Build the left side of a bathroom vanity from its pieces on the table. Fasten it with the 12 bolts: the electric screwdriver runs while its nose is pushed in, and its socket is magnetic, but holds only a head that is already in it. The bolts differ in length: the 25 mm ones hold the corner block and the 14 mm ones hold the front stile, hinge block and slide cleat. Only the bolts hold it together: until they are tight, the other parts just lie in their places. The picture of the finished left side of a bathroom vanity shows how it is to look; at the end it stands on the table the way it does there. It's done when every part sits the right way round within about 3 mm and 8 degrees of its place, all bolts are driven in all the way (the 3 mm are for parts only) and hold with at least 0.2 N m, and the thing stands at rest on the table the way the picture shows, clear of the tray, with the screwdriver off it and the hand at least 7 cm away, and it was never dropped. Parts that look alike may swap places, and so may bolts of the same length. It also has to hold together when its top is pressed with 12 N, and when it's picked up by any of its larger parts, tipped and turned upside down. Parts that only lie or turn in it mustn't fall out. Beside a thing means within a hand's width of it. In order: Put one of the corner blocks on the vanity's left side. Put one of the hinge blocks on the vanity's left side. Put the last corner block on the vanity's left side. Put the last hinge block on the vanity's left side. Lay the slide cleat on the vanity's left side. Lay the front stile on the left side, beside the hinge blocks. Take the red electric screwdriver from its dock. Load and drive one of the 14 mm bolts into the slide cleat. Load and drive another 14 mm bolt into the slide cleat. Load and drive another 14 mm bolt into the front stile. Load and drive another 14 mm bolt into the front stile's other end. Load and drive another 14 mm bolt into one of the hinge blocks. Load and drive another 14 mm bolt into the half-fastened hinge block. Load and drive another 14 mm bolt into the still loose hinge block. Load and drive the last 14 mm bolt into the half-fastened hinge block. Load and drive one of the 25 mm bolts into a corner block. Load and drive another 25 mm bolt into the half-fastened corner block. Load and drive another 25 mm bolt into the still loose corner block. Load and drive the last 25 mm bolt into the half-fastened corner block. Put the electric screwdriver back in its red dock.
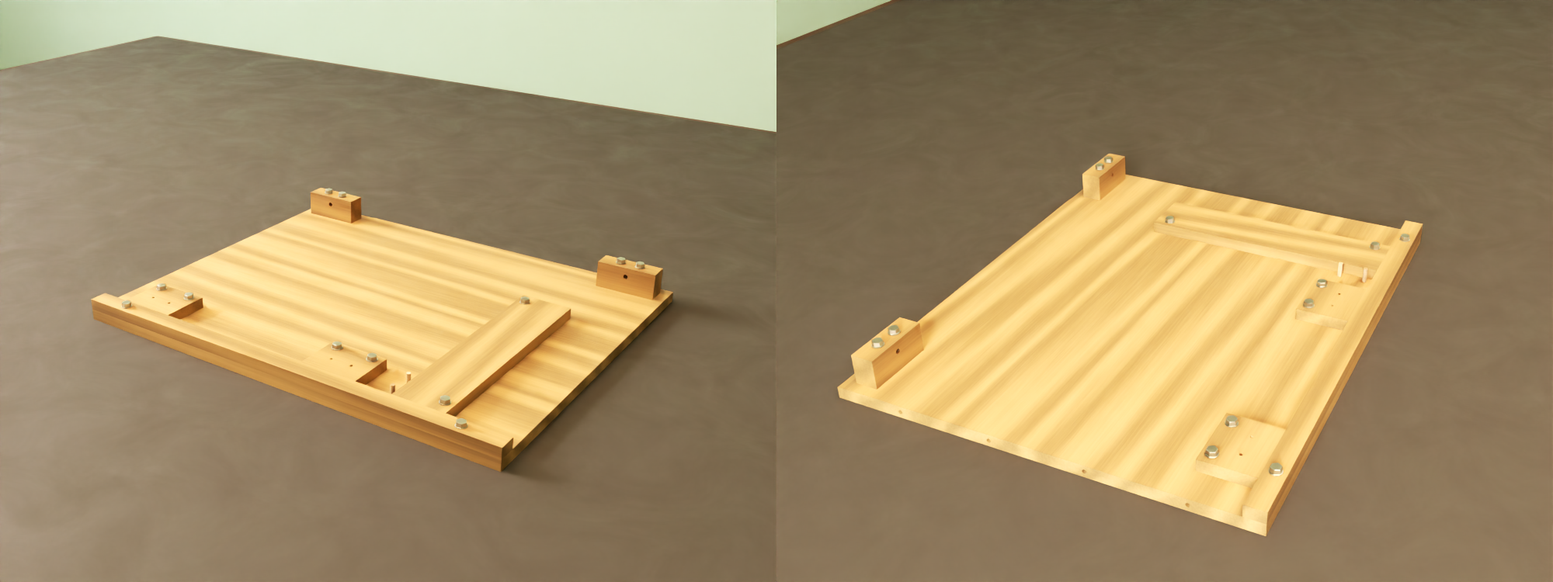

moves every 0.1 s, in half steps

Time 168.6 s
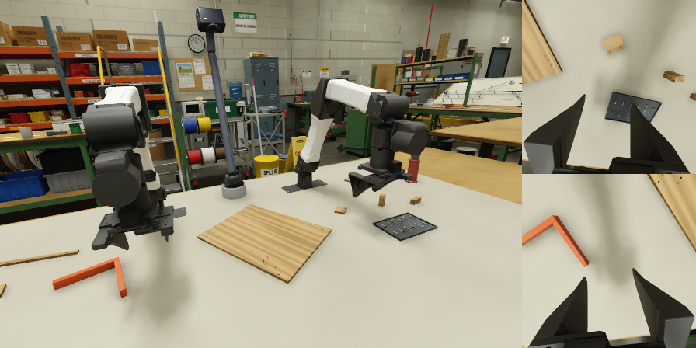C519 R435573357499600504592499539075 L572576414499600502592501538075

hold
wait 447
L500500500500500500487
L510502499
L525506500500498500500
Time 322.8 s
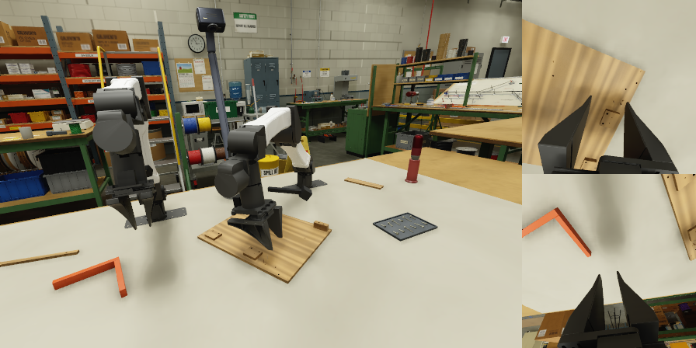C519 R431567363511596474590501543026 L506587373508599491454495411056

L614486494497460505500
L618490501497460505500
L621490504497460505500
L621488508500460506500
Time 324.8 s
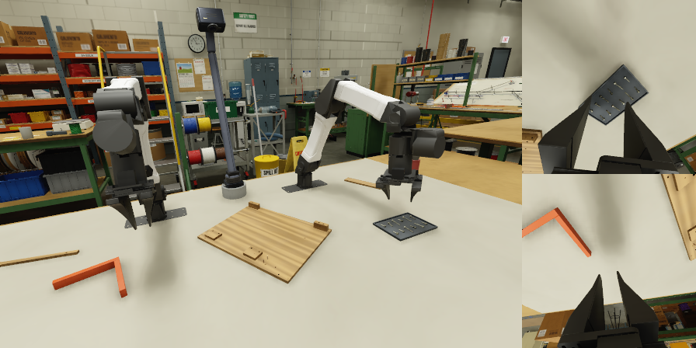C519 R431567363511596474590501543026 L603583418505600493583492445056

L549504608493448504500
L543506610493448504500
L535506611495448504500
L527504611495446504500
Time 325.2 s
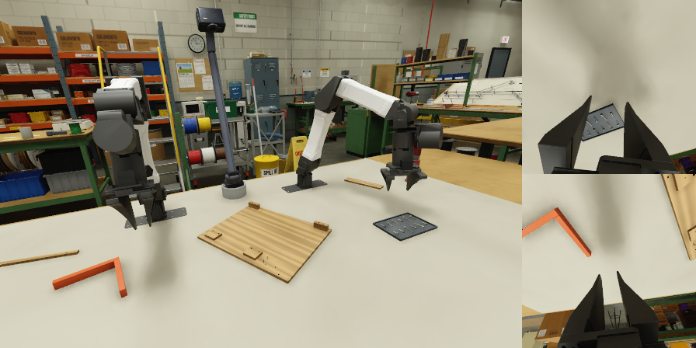C519 R432567363511596474590501543026 L612584439506599491597493476056

L517508614493444504500
L510512617493442504500
L499514618493442504500
L492514616492442503500
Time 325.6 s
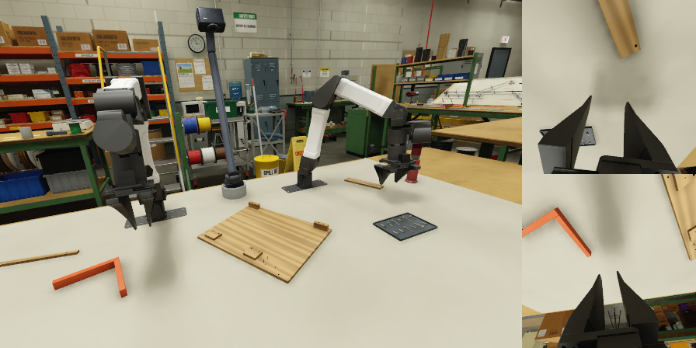C519 R431567363511596474590501543026 L614586458506599490599494509056

L480512616492440503500
L470512611492438503500
L463514597492442503500
L463518580492448503500
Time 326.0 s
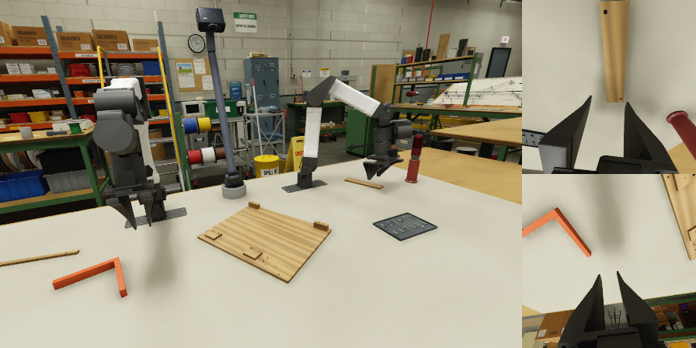C519 R431567363511596474590501543026 L611589480509599489588497547056

L470514556494460502500
L476510535496474501500
L485504518497486499500
hold
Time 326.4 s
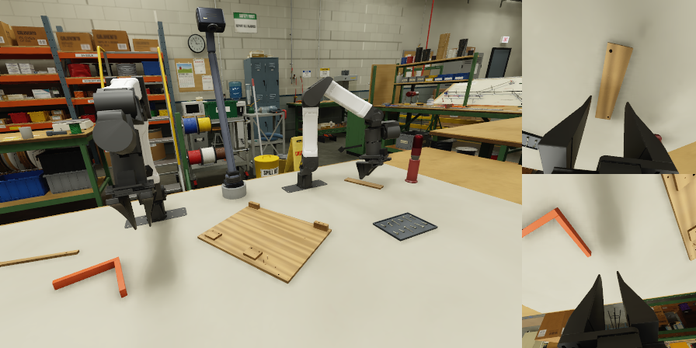C519 R432567363511596474590501543026 L605591490511599489574499567056

hold
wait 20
L500504500
L499514498498500501500
L499524496
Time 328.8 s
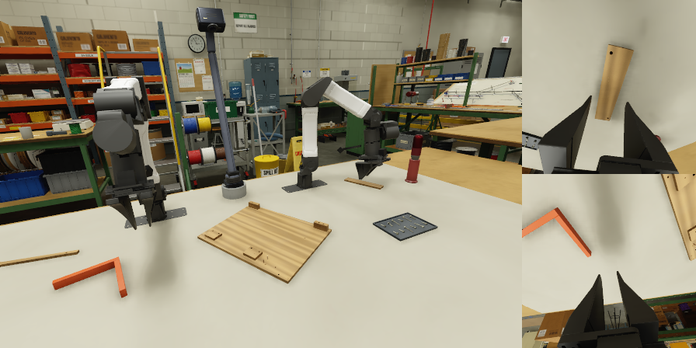C519 R431567363511596474590501543026 L605592490511599489574499567056

L501534497501500502500
L499536498
L499528498
L497518499
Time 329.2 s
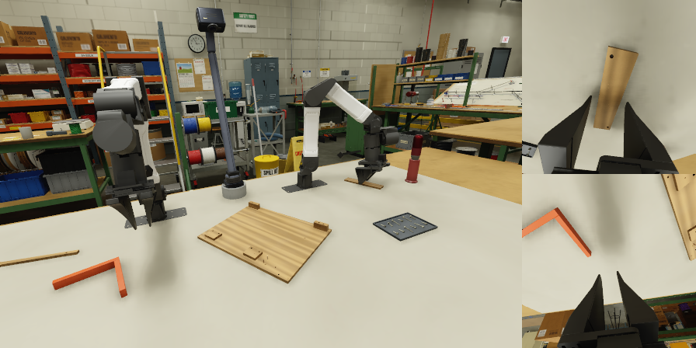C519 R431567363511596474590501543026 L605597490511599489574499567056

hold
L497506499500500500500
hold
L497502497500500500460
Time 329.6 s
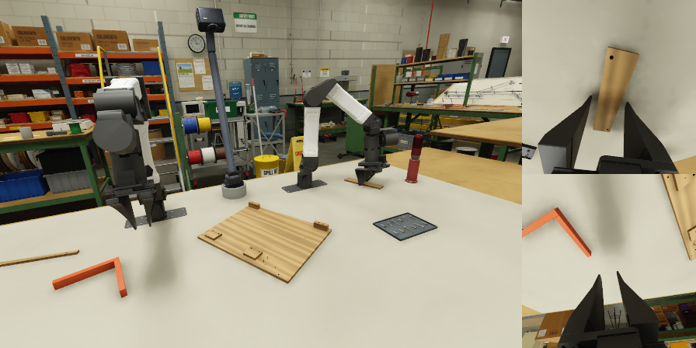C519 R431567363511596474590501543026 L605598490511599489574499567056

L497502499500500500460
L497504499500500500460
L497504499501500502490
L497502499498500501490
L497502499498500501490
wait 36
R500500500500500500506
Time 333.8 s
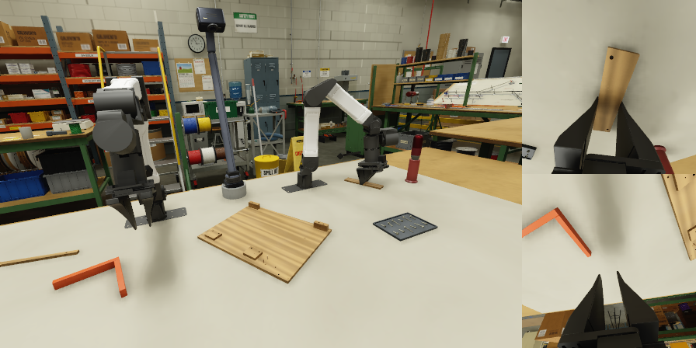C519 R431567363511596474590501543026 L605598490511599489574499567034

R492502496500504500500 L499496498
R478506491502512499500 L503484497500500500500
R461512484504522501500 L507472489500502500500
R439516474506534500500 L513462477500506500500
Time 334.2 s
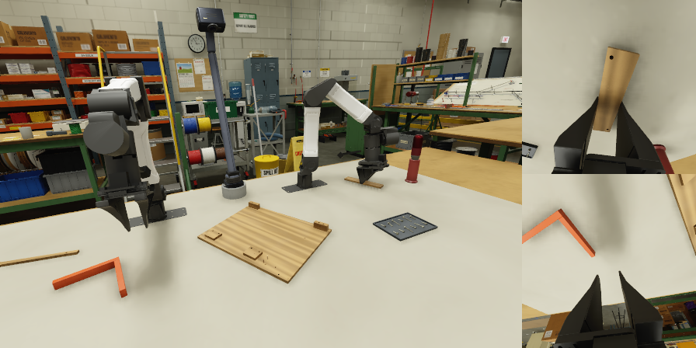C519 R429568362510596474592501538032 L605597490510599489575499567034

R418520470508544499500 L522460453499514498500
R401522470508552497500 L529460429499522498500
R393526477509556497500 L530464408500528500500
R389528484509558497500 L525470392501530502500
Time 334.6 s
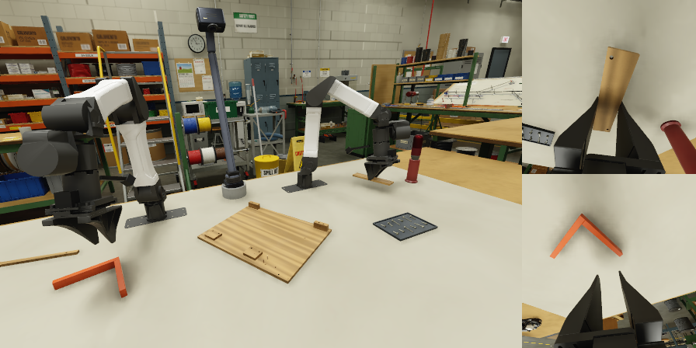C519 R413572357503597477600499510032 L609590480510599488581499558034

R391528494509558497500 L514476386501532502500
R391526503509558497500 L503478383501532502500
R389528510509558497500 L492480382500532500500
R388530518511556494500 L484478383500530500500
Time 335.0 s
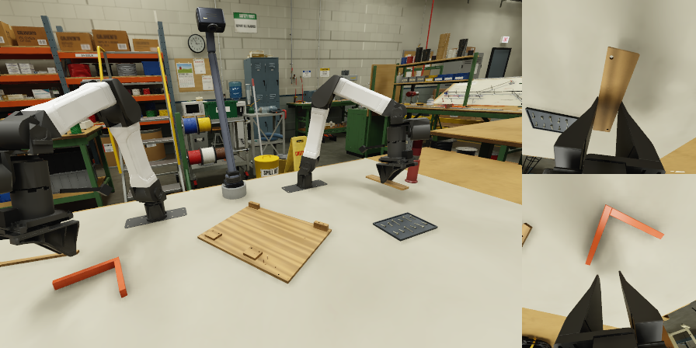C519 R392577356497599484596498472032 L612585458506599485592500540034

R391530526511556494500 L472480385502530499500
R391528532509558495500 L466480385502530499500
R396528541509558495500 L454482389503530501500
R398528547509558495500 L448482395503528501500
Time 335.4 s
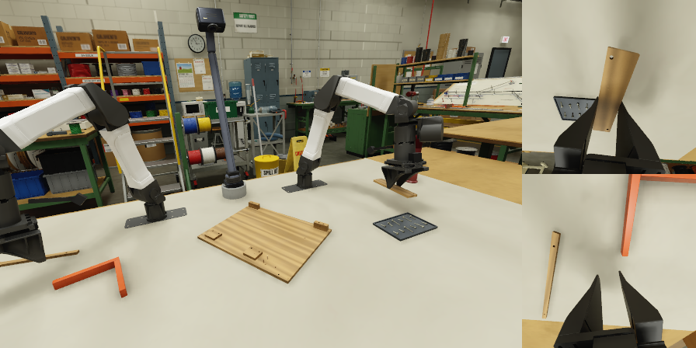C519 R372583362496600492579498438032 L607582436503599484598500520034

R401528552508556493500 L441488399503528501500
R406528559508556493500 L435494401500528500500
R414526565508554493500 L428502404500528500500
R429526564506548494500 L421508408502528499500
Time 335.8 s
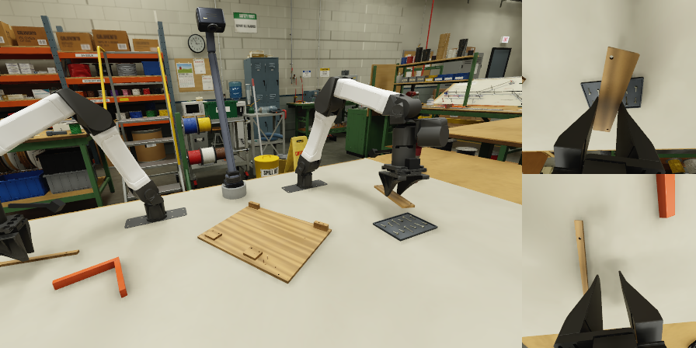C519 R351589373499600499547500412032 L594580414499599483600501499034

R444520554504538494500 L416512414502526499500
R461514540505528496500 L410514418502526499500
R479508524503518497500 L406514428502526499500
R491504511 L401516432502526499500
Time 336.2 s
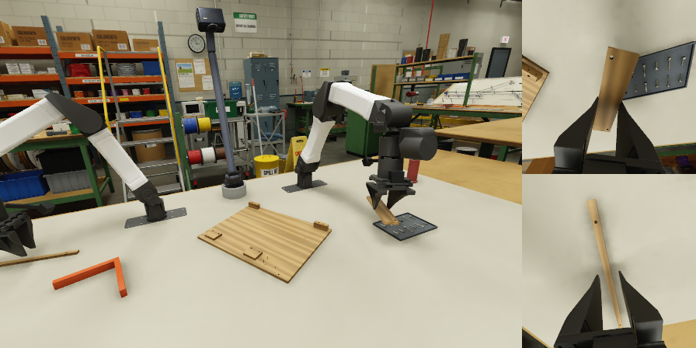C519 R344591381501600501530501405032 L579582400496599484599501484034

L399518439502524499500
L392518443500524500500
L389520451500524500500
L386520456502526499500
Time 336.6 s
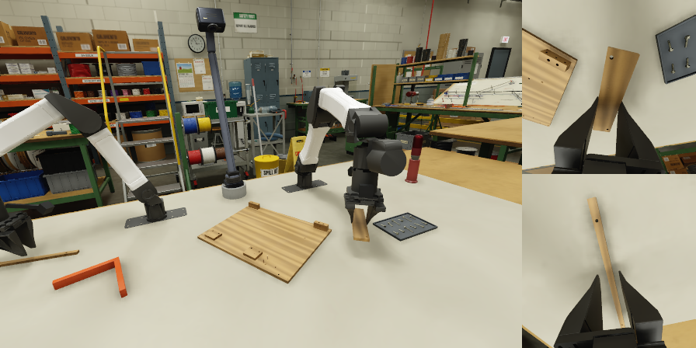C519 R343591382501600501528501404032 L557586387493599485594502465034

L386522462502524499500
L384522469499524498500
L382520480500524500500
L380520483500524500500
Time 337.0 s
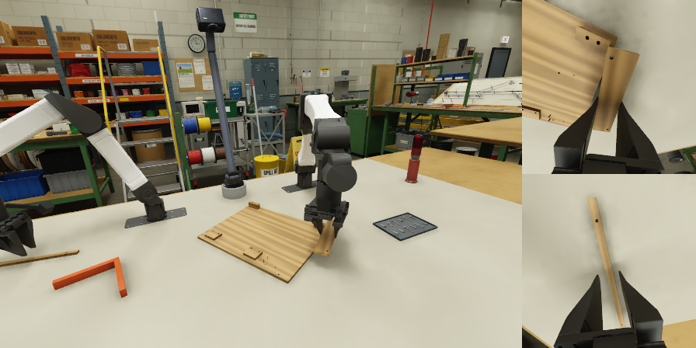C519 R343591382501600501528501404032 L535590381490599487587502450034

L387520489500522500500
L393520496502520499500
L414516501501516497500
L439512501499512498500
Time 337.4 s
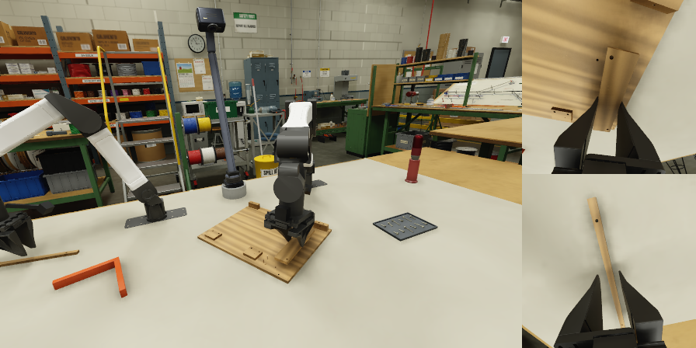C519 R343591382501600501528501404032 L515593379488599488579502439034

L463508504
L484504501
L496502499500500500500
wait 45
R500504500 L503504497
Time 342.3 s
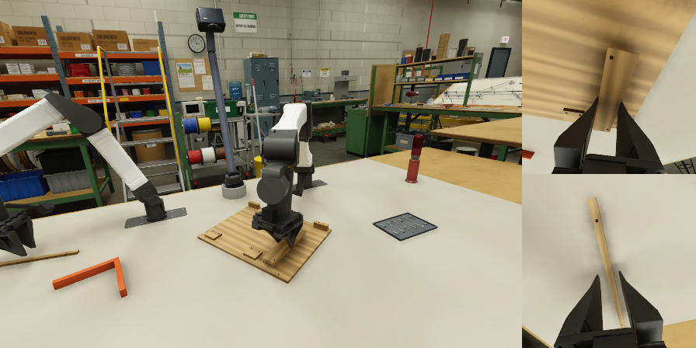C519 R343591382501600501528501404032 L510594380488599489577502437034

R503514501 L506508492
R504524501501498497500 L509510491
R505532503 L508508493
R505534503 L505506496
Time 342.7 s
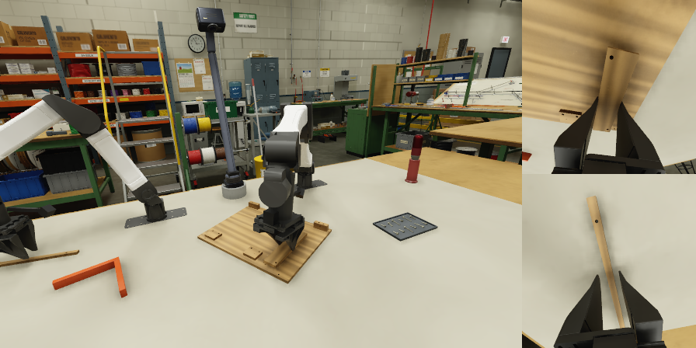C519 R343595382502600502529501404032 L511595379488599489578502437034

R505526503
R503518501
L504506499500500500500
hold
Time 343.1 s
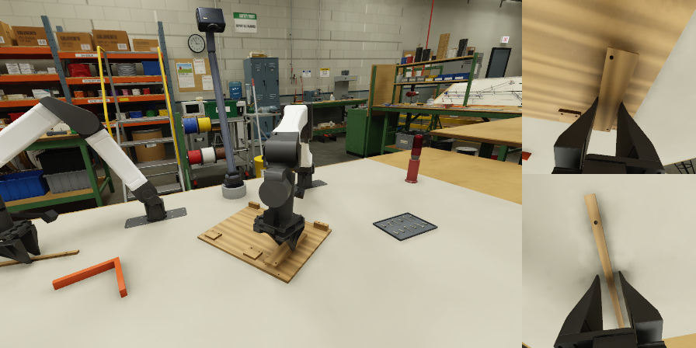C519 R343598382502600502529501404032 L511595379488599488578502437034

R504504501501500497468
hold
hold
L502502499
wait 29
L500500500
L495498504
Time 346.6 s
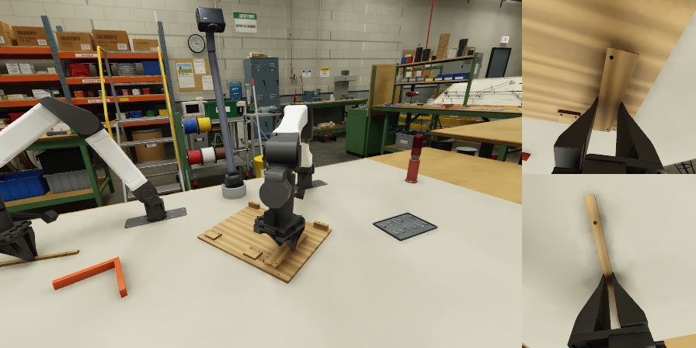C519 R343598382502600502529501404010 L511595379488599488577502437034

L495496504
L497498503
L496500501
L496502501
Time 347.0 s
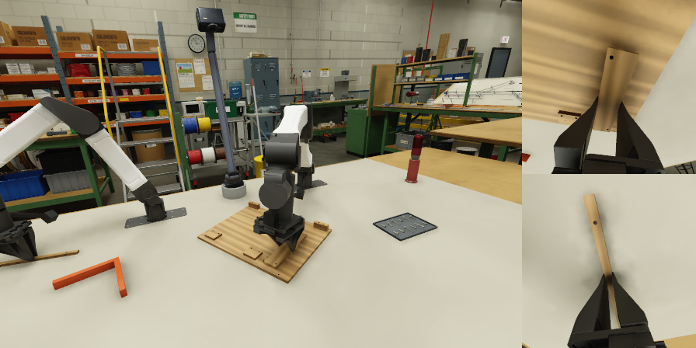C519 R343598382502600502529501404010 L510596380488599489578502437034

L497500499
L498502501
L496502501
hold
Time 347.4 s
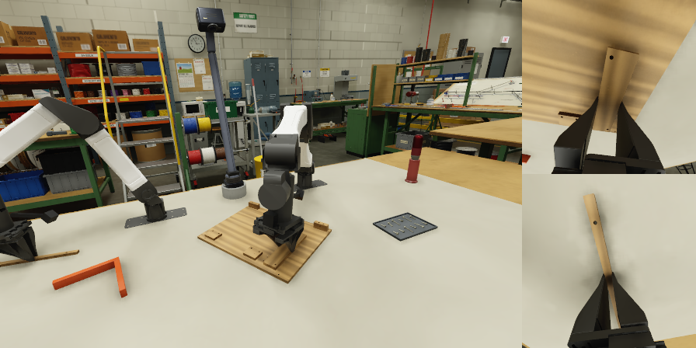C519 R343598382502600502529501404010 L510597380488599489577502437034

L500506500
L499512503502500499500
L498518507504500499500
L501522508506500498500
L501526510
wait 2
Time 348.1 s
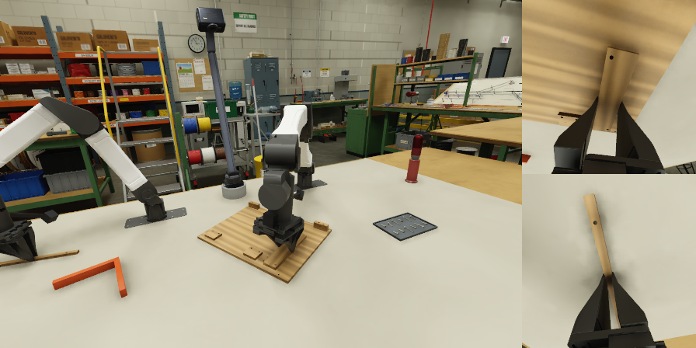C519 R343598382502600502529501404010 L510597380488599488577502437034

L499528511508500497500
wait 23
L501526510
L501516504504500499500
L498504501500500500514
L497502499
hold
hold
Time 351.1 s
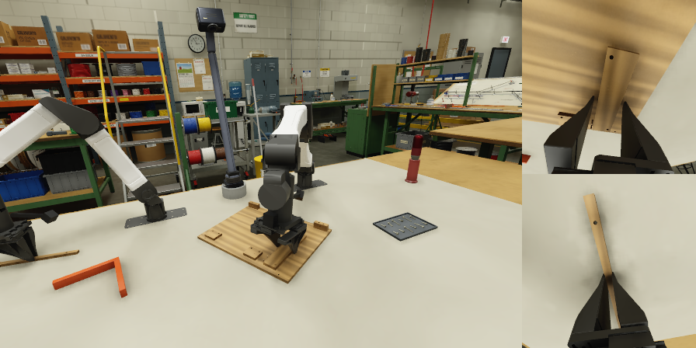C519 R343598382502600502529501404010 L510597380488599488577502437048

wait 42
R502500499 L499496498
R503486497500498500500 L499486498498500501500
R503470495498498501500 L499474498
R504452492 L503466497498498501500
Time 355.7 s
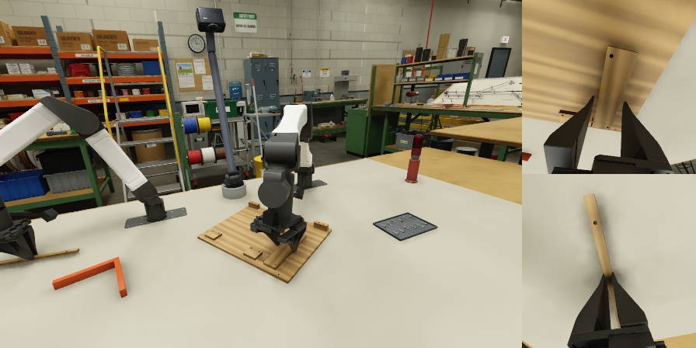C519 R344596382503600502529501404010 L511595379488599488578502437048

R508440487498494501500 L512460492495494504500
R521438474498484501500 L528466482492488507500
R539450458498472501500 L551472470489480510514
R558472441498460501500 L576480456482470515500
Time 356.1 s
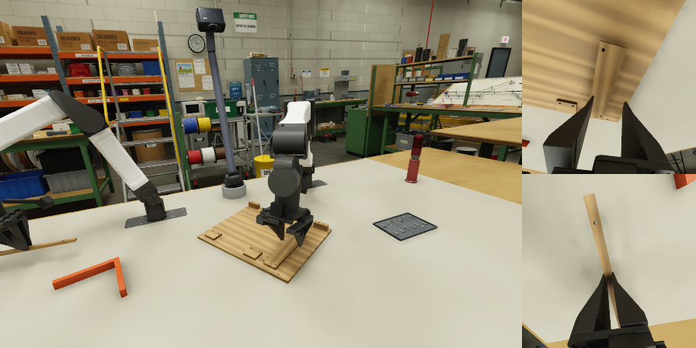C519 R348586378503600502538501407010 L515590376485598483582502442059

R576490430499452498500 L593486450479464518500
R590498428497448499500 L604490451477462518500
R596504434498446501500 L607490454474462517500
R602508440500446500500 L609490461474464517500
